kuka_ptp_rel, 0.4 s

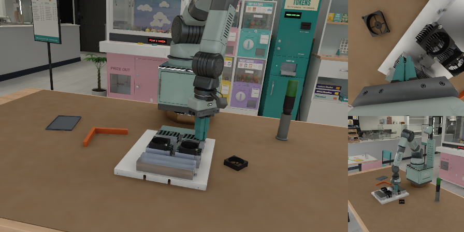R joints -34 47 -19 122 48 19 105, 376 94 81, 0 1 -100, 76 -65 0, 6. Camera 1210 152 428, -93 -17 -33, -20 98 7

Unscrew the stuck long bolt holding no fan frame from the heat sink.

PTP_REL {A1 -0.01, A2 0.03, A3 0.10, A4 -0.16, A5 -0.45, A6 0.06, A7 -0.67}
GRIP(0.0)
